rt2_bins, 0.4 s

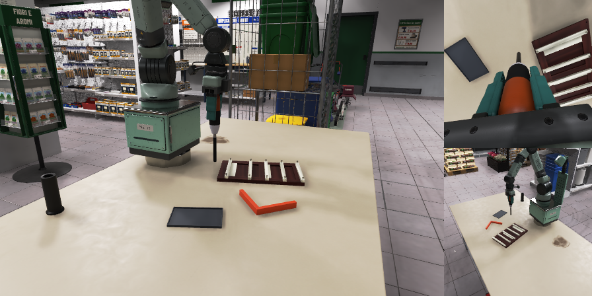R 300 -160 256, -5 -1 -100, -9 100 0, 36. Camera 700 -980 450, -39 86 -32, 91 41 0

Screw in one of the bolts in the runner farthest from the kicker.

0 142 169 93 127 128 132 251
